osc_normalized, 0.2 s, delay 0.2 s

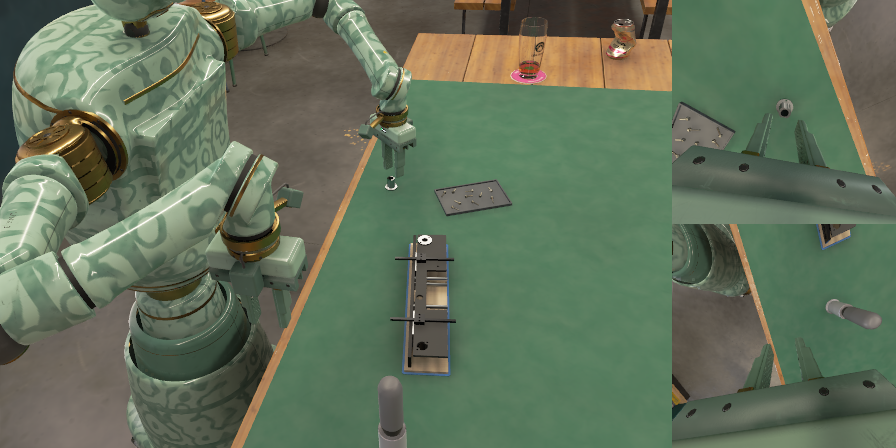R 402 -332 262, 0 0 -100, 100 0 0, 31. L 420 339 52, 0 0 -100, -74 67 0, 33. Base. Camera 691 -845 856, -27 74 -62, 96 27 -9

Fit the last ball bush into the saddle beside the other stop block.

[0.000, 0.000, 0.000, 0.000, 0.000, 0.000, 0.43, -0.001, -0.005, -0.009, 0.000, 0.000, 0.000, 0.40, 0.000, 0.000, 0.000]
